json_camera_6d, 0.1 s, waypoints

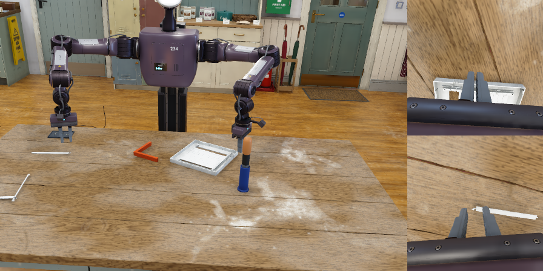R -624 17 1747, -4 90 43, -96 9 -27, 26. L 165 62 1723, -3 90 42, -48 36 -80, 4. Base. Camera 862, 4 -91 -42
{"right": {"position": [-0.624, 0.017, 1.747], "rotation": [0.285, 0.419, -0.862, -0.958, 0.088, -0.273], "gripper": 0.026}, "left": {"position": [0.165, 0.062, 1.723], "rotation": [0.877, 0.229, -0.421, -0.479, 0.359, -0.801], "gripper": 0.004}, "base": [0.000, 0.000, 0.000]}

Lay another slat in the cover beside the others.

{"right": {"position": [-0.646, 0.015, 1.751], "rotation": [-0.025, 0.422, -0.906, -0.999, -0.050, 0.005], "gripper": 0.032}, "left": {"position": [0.165, 0.062, 1.723], "rotation": [0.877, 0.227, -0.423, -0.479, 0.358, -0.801], "gripper": 0.007}, "base": [0.000, 0.000, 0.000]}
